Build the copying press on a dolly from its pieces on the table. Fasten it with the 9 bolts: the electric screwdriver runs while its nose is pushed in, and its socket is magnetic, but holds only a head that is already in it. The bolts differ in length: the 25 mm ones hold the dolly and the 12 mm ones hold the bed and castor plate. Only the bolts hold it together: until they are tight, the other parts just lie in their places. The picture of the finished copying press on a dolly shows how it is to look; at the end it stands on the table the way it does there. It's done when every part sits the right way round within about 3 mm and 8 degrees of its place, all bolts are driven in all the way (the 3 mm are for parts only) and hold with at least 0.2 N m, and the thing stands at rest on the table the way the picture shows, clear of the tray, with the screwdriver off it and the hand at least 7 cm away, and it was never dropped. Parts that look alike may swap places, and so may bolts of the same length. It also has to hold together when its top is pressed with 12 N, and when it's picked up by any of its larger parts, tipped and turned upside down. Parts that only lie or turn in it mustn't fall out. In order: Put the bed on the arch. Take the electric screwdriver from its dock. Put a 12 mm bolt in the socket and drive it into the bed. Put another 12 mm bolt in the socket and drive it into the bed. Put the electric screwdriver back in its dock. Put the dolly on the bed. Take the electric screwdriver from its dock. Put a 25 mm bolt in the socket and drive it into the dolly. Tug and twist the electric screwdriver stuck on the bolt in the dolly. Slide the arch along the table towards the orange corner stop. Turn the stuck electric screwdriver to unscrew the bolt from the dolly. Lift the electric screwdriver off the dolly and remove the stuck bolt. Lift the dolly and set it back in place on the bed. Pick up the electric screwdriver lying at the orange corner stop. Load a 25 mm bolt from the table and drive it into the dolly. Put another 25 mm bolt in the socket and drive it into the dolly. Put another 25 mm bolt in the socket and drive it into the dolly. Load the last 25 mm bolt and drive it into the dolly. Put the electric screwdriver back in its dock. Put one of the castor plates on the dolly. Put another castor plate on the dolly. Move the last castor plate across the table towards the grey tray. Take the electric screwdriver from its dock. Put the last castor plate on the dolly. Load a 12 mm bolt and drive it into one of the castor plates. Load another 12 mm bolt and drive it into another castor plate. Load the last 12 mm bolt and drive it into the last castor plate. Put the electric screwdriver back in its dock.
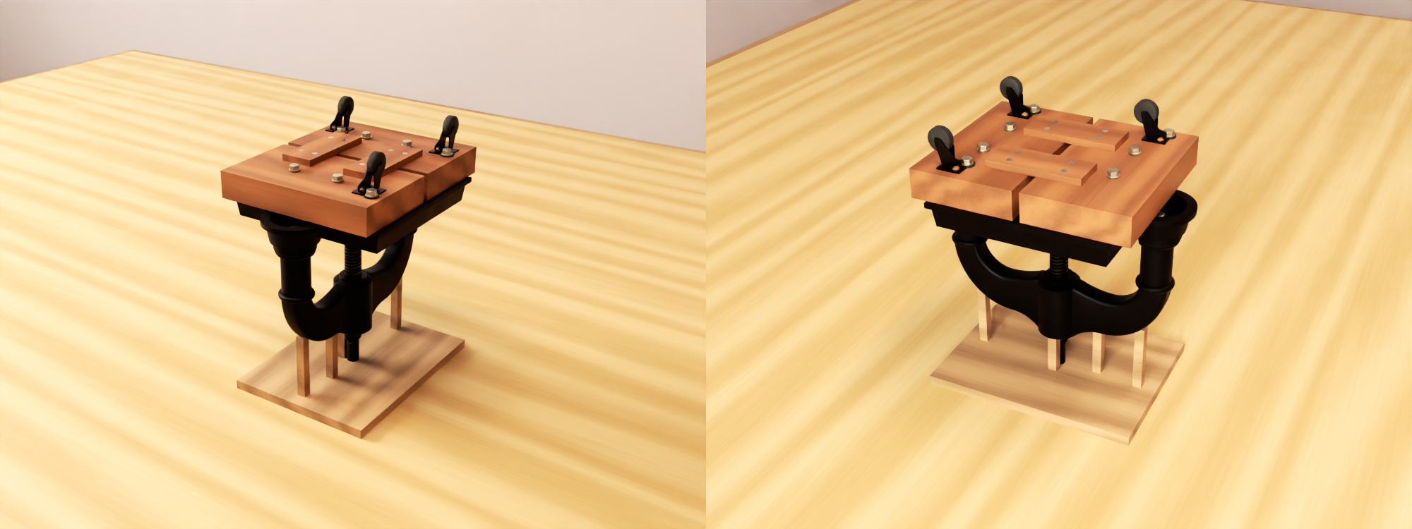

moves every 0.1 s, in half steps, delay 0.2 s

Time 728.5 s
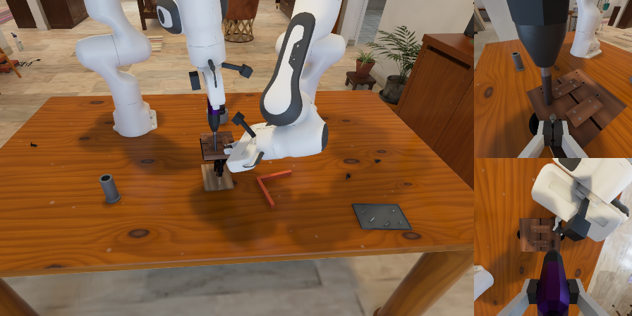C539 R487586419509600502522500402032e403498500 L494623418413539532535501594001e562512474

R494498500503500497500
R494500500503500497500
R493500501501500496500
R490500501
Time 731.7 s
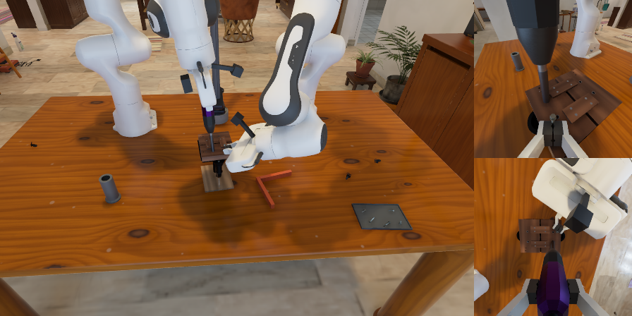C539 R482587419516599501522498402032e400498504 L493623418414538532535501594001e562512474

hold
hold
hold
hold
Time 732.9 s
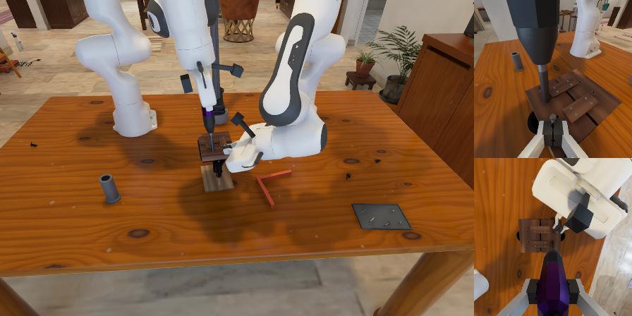C539 R482587419516599501522498402032e400498504 L494623418414538532535501594001e562512474

hold
hold
hold
hold
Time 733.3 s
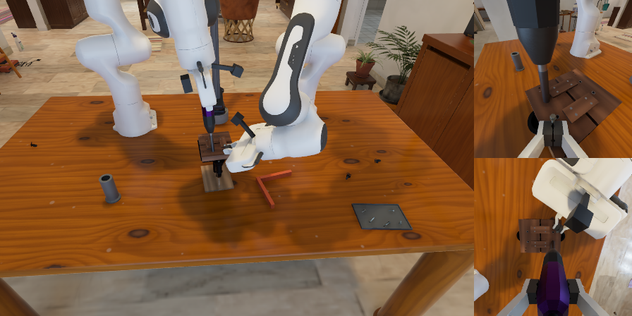C539 R482587419516599501522498402032e400498504 L494623418414538532535501594001e562512474

hold
R501510501
R503510500501500504500
R504510501
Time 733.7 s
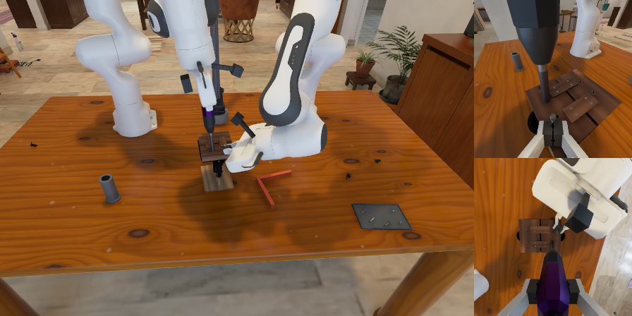C539 R482587419516599501522498402032e400498504 L494623418414538532535501594001e562512474

R504508499501500504500
R506508500503500506500
R506510500501500507500
R506510500
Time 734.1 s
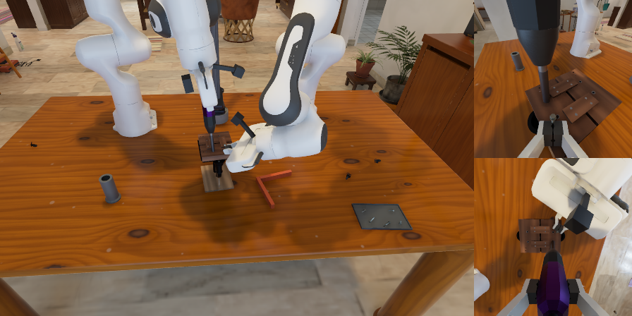C539 R483587419514599502522498402032e400498503 L494623418414539532535501594001e562512474

R506510500503498506500
R506510500
R506512500501500504500
R504510499501500504500
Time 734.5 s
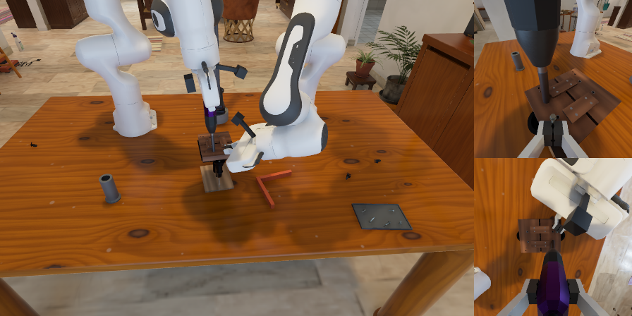C539 R484587419512599502522499402032e401498502 L494623418414539532535501594001e562512474

R503510500
hold
hold
hold
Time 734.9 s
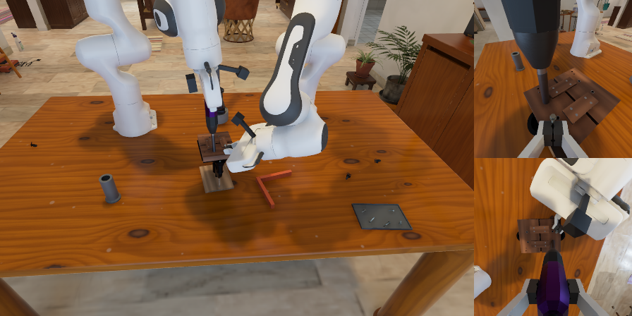C539 R485587418510599501522499402032e402498501 L494623418414539532535501594001e562512474

hold
hold
hold
hold
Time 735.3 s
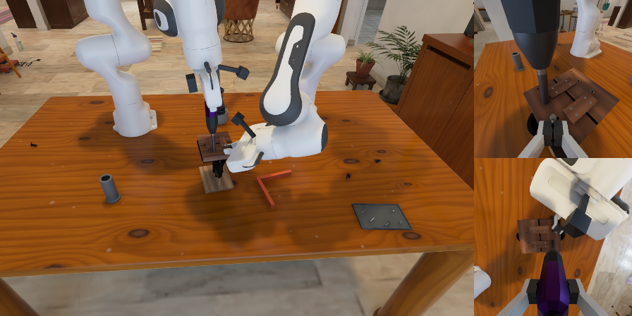C539 R485587418510599501522499402032e402498501 L494623418413539532535501594001e562512474

hold
hold
hold
hold
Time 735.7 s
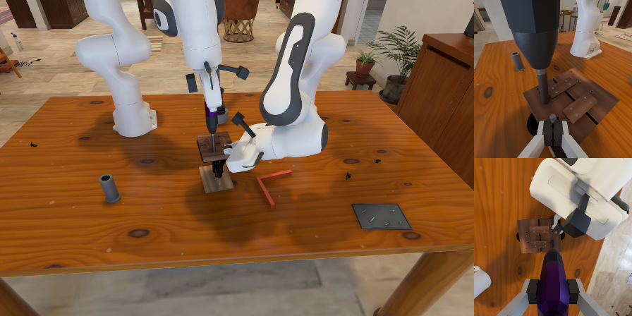C539 R485587418510599501522499402032e402498501 L494623418413539532535501594001e562512474

hold
hold
hold
hold
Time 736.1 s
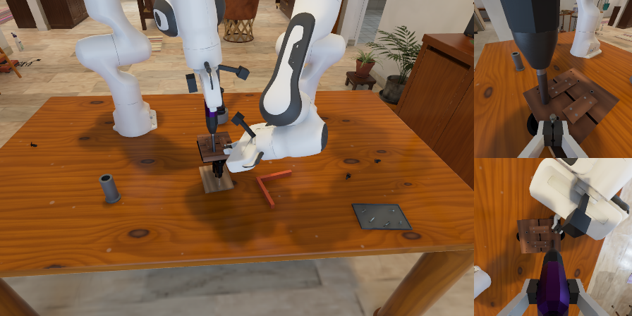C539 R485587418510599501522499402032e402498501 L494623418413539532535501594001e562512474

hold
hold
hold
hold
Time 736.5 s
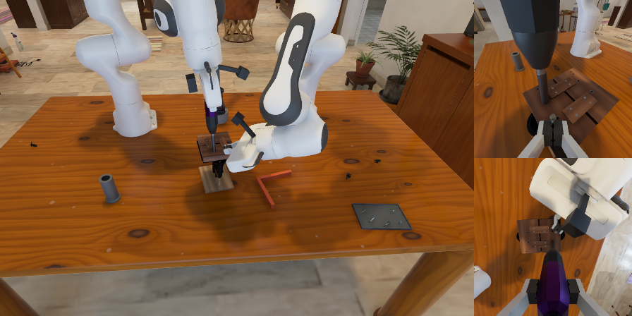C539 R485587418510599501522499402032e402498501 L494623418413539532535501594001e562512474

R501510501503500503500
hold
hold
hold
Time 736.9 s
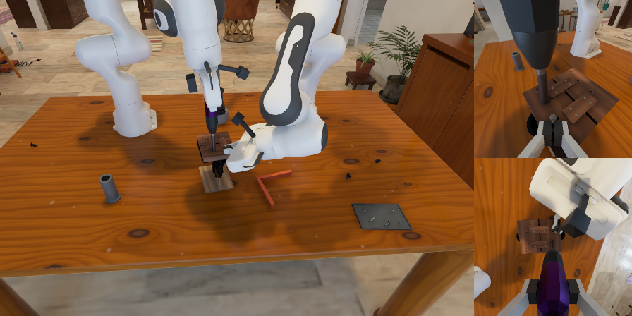C539 R485587418510599501522499402032e402498501 L494623418414539532535501594001e562512474

hold
hold
hold
R503510503
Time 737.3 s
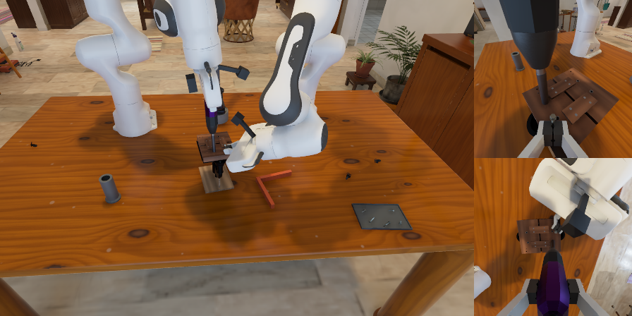C539 R485587418510599501522499402032e402498501 L494623418414539532535501594001e562512474

R503510503503500503500
R506510500504500504500
R506510500
R506510500504498504500
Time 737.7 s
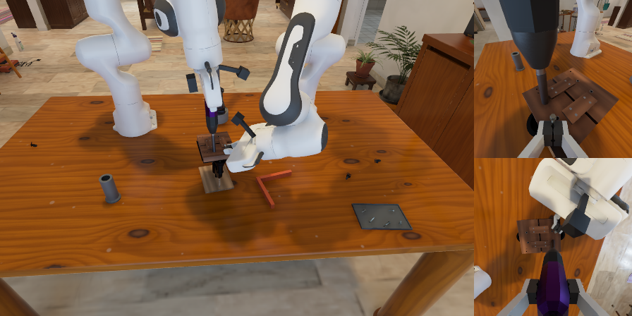C539 R485587418510600501522499402032e402498501 L494623418413539532535501594001e562512474

R506512500506498506500
R507512499506500506500
R506512500504500507500
R506512500
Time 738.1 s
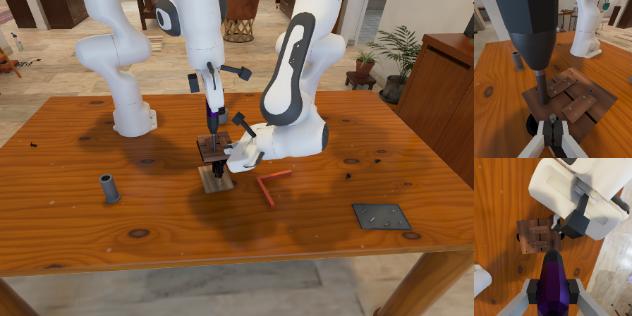C539 R486587418508600502522500403032e403499499 L494623417414539532535501594001e562512475

hold
hold
hold
hold
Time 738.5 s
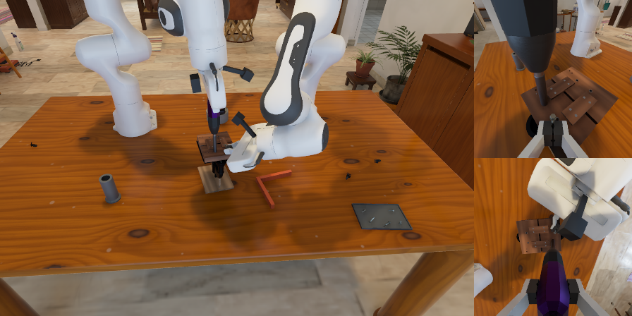C539 R487587417506600502522501403032e404499498 L494623417413539532535501594001e562512475

hold
hold
hold
hold
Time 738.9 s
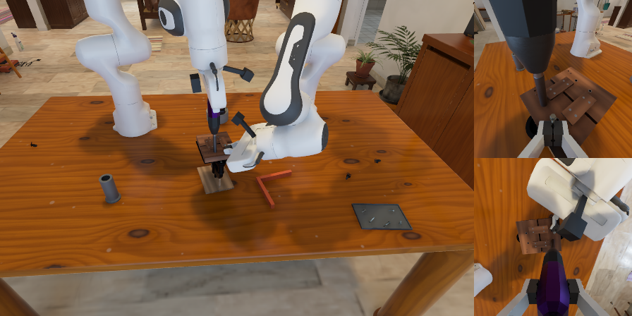C539 R487587417506600502522500402031e404499498 L494623417413539532535501594001e562512474

hold
hold
hold
hold
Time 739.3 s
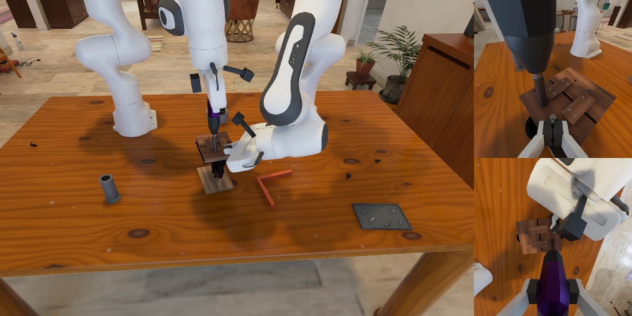C539 R487587417506600502522500403032e404499498 L494623417413539532535501594001e562512474

R501512504506500503500
hold
hold
hold
